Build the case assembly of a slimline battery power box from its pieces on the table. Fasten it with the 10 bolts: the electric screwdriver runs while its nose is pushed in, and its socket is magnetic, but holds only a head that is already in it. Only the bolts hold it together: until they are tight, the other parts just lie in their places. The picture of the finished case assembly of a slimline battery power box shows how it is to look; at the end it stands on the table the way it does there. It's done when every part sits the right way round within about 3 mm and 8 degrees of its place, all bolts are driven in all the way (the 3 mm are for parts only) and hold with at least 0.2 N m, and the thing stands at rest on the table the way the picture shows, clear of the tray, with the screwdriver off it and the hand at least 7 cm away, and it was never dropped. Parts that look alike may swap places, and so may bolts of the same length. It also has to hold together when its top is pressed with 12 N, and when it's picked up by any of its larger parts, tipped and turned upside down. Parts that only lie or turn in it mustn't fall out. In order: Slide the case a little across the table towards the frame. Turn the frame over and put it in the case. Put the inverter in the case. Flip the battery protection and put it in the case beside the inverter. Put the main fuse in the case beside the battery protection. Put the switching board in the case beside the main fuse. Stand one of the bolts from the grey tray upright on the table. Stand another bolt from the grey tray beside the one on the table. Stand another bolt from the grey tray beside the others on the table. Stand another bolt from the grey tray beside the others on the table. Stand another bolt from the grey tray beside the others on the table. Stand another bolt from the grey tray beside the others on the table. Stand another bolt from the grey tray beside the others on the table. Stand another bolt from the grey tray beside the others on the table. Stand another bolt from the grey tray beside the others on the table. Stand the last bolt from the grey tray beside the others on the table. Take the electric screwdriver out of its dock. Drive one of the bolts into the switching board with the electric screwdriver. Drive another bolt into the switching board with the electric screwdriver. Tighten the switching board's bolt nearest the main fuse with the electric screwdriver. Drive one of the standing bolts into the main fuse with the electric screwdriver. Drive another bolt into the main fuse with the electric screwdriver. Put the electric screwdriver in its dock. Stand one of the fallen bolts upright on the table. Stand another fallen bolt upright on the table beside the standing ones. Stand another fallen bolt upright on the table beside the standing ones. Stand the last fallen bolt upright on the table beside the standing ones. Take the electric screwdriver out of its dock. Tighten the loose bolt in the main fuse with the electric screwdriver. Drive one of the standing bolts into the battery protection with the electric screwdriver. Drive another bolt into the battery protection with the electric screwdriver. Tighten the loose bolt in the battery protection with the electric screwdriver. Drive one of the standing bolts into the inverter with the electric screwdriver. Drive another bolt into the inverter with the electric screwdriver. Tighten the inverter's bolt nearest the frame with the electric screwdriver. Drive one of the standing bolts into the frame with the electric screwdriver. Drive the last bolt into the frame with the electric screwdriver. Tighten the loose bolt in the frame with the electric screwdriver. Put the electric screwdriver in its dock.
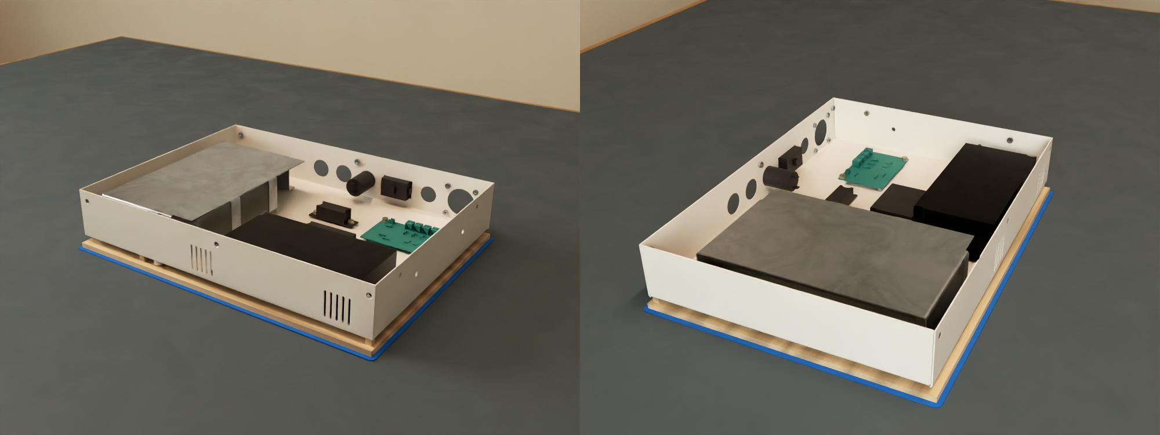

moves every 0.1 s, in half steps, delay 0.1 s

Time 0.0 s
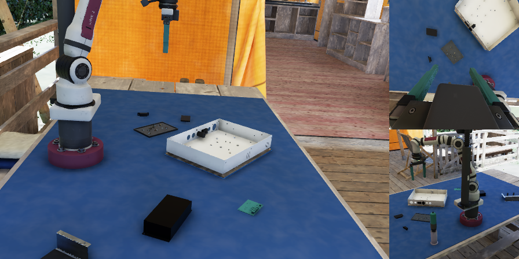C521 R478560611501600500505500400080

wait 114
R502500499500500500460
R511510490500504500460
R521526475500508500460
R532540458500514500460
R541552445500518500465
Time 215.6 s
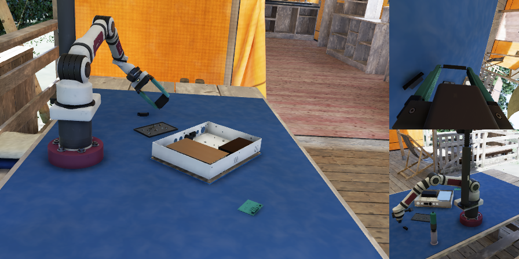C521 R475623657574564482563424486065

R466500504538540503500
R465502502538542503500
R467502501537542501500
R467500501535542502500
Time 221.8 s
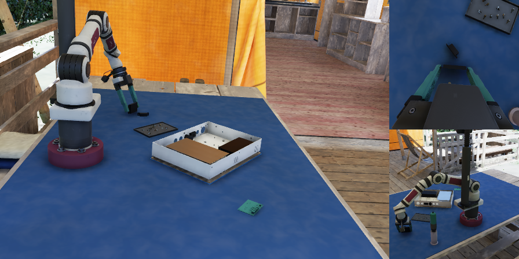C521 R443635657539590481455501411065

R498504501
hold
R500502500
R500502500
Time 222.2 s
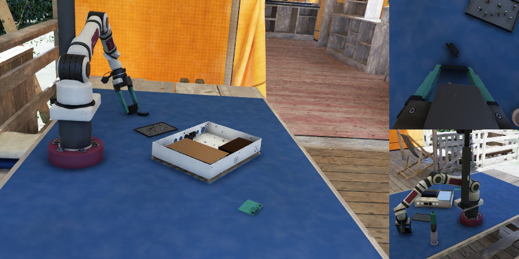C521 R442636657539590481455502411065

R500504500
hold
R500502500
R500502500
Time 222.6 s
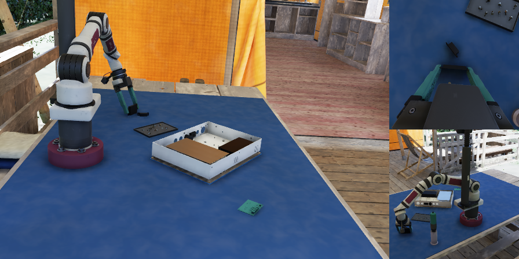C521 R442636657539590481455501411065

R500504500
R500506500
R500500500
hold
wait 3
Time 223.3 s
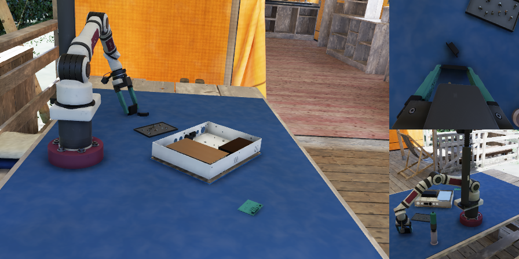C521 R442636657539590481455501411065

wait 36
R500500500500500500514
R500500500500500500513
hold
hold
hold
hold
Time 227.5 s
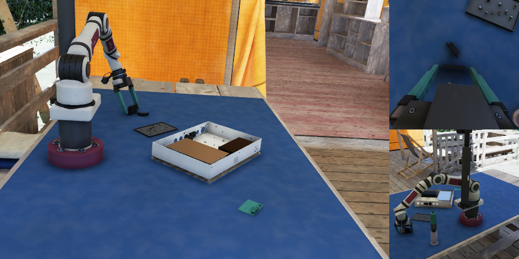C521 R442636657539590481455501411078

R500496500
R495486503
R489476506
R484466508
R484458508502500504500
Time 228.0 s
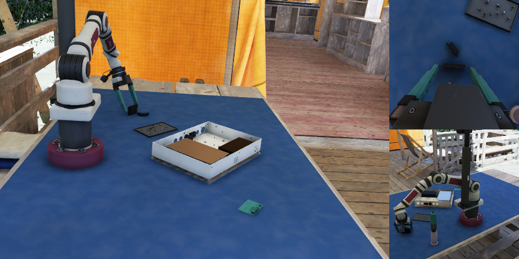C521 R441633658539590482455502411078

R491456505504500512500
R500460500508500523494
R505472497513500538500
R509482495518502547500
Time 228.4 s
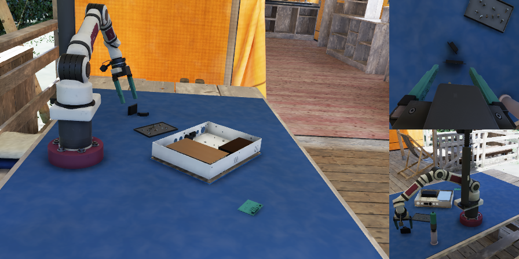C521 R439624659531594485455501411077

R511488494521502550494
R511492494522500551500
R511496494522500551497
R511500494524502551500
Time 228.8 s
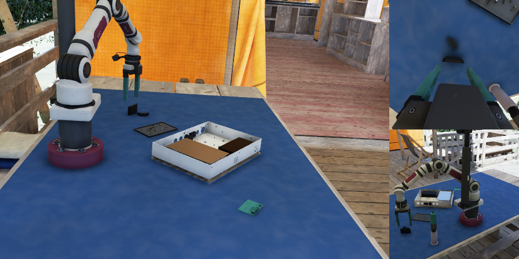C521 R441621657489599502455497411063

R511504494524502551500
R511504494524502551500
R512504494526502550500
R513508495528502549500
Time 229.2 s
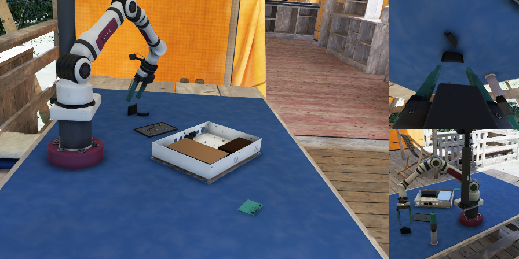C521 R443622656457589517455496411063

R513512495528500549500
R512514494528500549500
R510520493528502549500
R510526493527504547500
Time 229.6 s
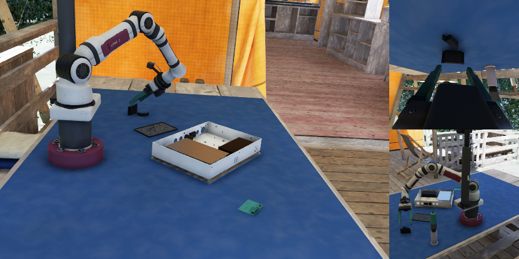C521 R446624655429562533456497410063

R510532493526504541500
R505536497521502532500
R496530502512502519500
R491518505504502507500
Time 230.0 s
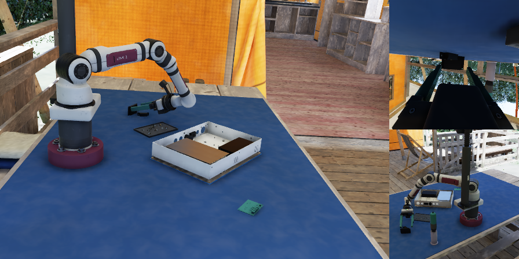C521 R448630653415530543455500411063

R493508504
hold
hold
hold
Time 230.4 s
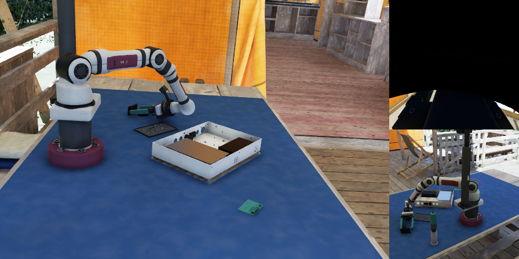C521 R446633654414527544454500411063

hold
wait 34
R496502505
R492502511501500502500
R489504513
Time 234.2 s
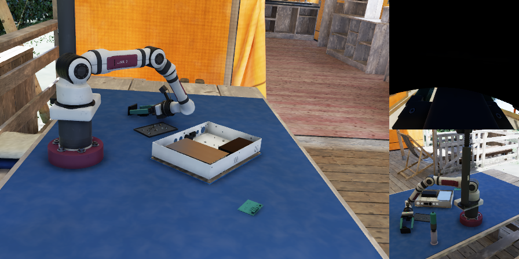C521 R446633654414527544454500411063

R489504510
R491502505
hold
R500500500
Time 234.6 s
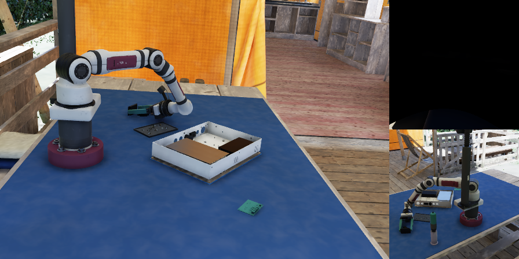C521 R444634657414526544454500411063

R500500500500500500494
R500500500
hold
hold
R500500500500500500494
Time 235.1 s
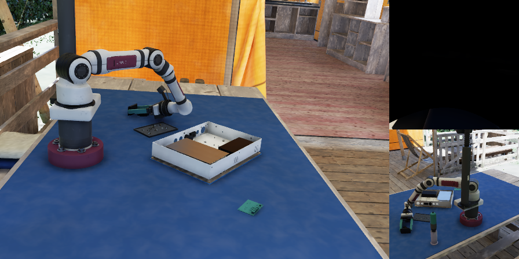C521 R444634657414526544454500411057

hold
R500500500500500500494
hold
R500500500500500500494
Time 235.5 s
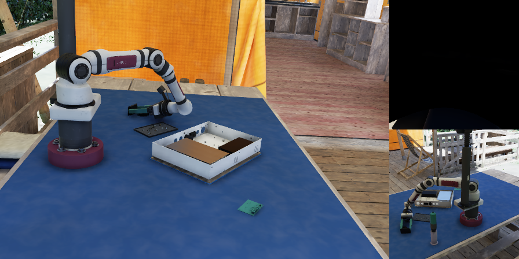C521 R444634657414526544454500411048

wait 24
R500494500
R500488500
R501484502
R504478500502500499500
R513464495502502495500
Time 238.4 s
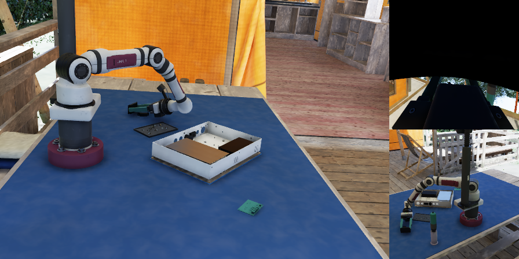C521 R444631657414526544454500411048

R529454491501506488500
R552452482501510479500
R570456470502514470500
R585462465499516464500
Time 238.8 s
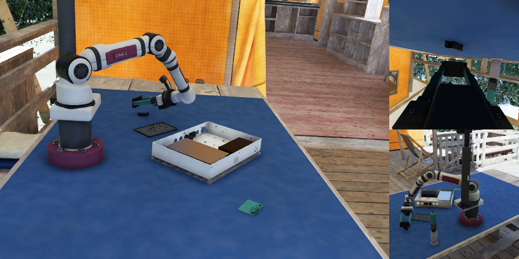C521 R450623654420533549449506414048

R595470462496516462500
R595478457495516460500
R590484453492516459500
R588490447489514461500
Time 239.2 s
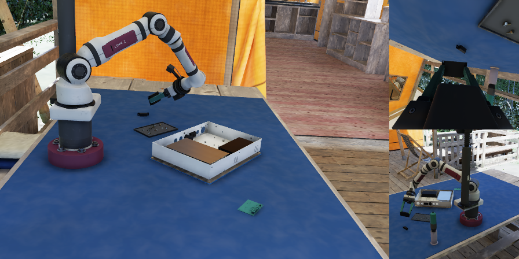C521 R470616646439554558443520421048

R588492443487514462500
R587492437485512463500
R584492431481512463500
R578496430479512464500
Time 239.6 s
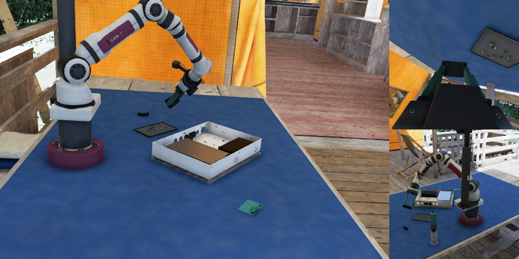C521 R491614632467575557442531425048

R574500425476512467500
R571504420474510468500
R567504417473510469500
R560504417470510473500
